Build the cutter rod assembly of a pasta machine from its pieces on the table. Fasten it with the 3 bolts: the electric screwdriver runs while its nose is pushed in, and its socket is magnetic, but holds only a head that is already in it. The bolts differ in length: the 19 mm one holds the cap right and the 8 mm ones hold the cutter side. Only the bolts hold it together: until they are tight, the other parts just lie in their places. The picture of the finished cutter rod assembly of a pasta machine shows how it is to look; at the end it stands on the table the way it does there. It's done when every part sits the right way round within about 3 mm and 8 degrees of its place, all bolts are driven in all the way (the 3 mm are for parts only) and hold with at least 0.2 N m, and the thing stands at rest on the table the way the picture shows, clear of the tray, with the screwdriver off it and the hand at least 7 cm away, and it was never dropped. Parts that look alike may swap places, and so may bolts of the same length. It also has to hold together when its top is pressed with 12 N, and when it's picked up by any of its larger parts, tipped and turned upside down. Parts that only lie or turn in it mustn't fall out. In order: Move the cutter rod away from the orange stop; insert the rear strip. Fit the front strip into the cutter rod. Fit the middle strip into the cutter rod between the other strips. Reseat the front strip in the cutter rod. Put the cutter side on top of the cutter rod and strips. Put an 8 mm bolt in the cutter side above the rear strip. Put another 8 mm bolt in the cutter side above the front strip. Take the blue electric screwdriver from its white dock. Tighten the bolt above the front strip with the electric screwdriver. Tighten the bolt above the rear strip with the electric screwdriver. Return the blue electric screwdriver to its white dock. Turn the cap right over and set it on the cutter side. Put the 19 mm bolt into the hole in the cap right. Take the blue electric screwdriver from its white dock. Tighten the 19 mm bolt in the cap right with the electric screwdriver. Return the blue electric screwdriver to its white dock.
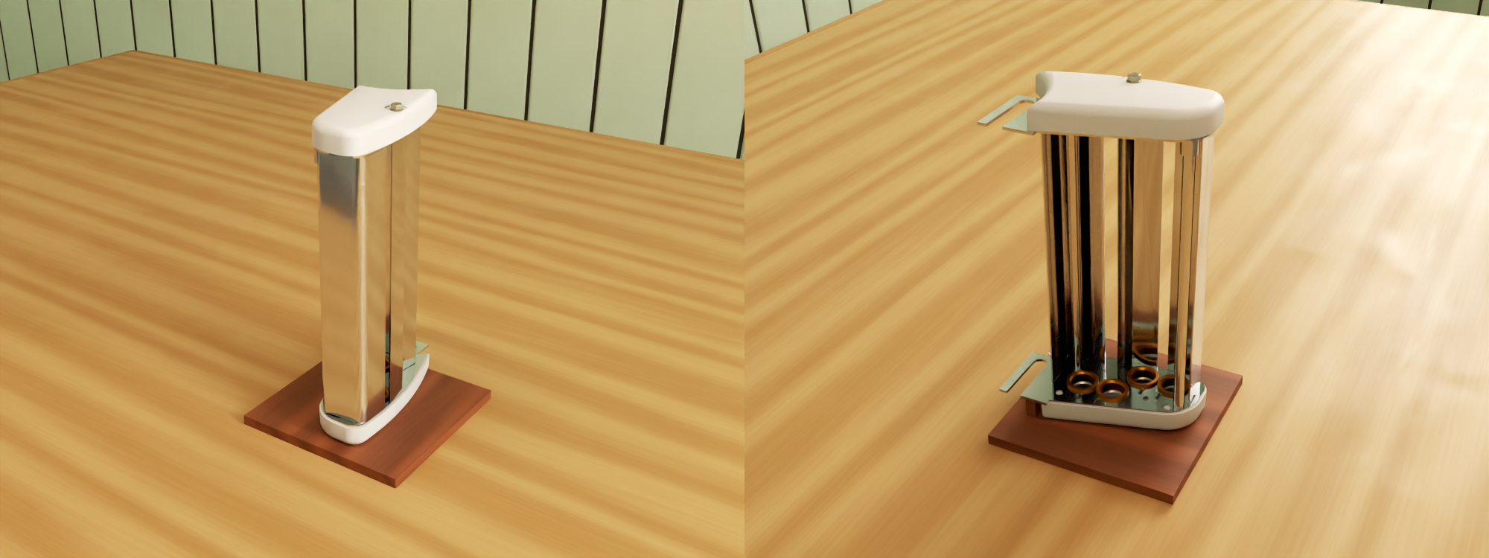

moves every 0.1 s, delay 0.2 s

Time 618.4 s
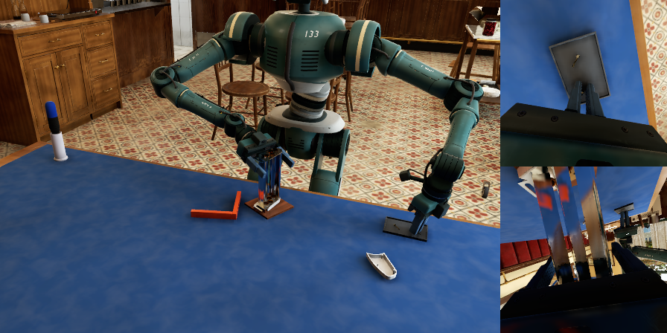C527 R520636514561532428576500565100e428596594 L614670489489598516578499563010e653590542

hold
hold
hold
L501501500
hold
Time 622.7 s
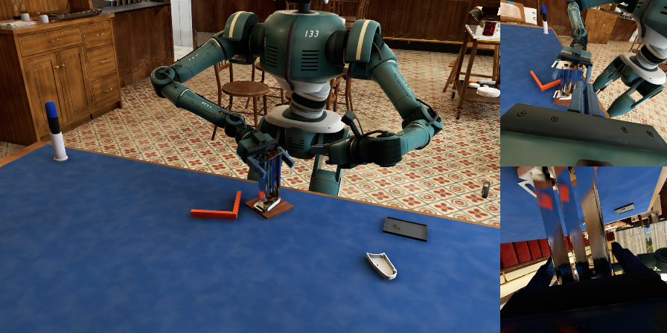C527 R520636514561533428576500565100e428596594 L536613504441528575578498562006e615606522

L453497515509506506500
L456505519507506505500
L467514521505504504500
L477520522504503503500
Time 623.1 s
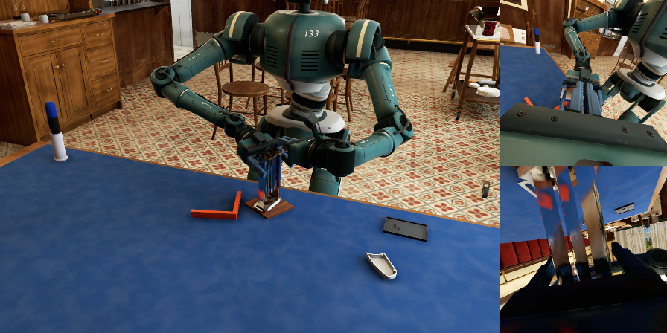C527 R520636514561533428576500565100e428596594 L516611510447512584584498554006e595609520

L486521518
L491518513
L495511508
hold
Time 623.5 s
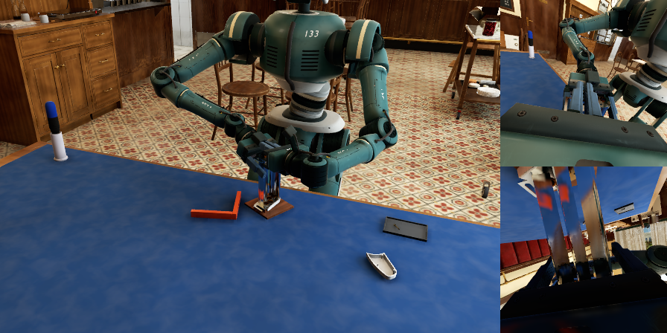C527 R520636514561533428576500565100e428596594 L509619518449508585586498552006e590614523

L500500500
hold
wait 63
L500501501500502500500
L499504502500504499500
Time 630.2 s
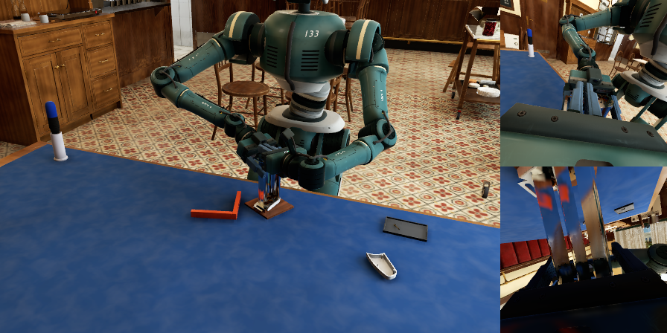C527 R520636514561533428576500565100e428596594 L508620518449508585586498552006e590614524

L498504502500504499500
hold
L500500501
hold
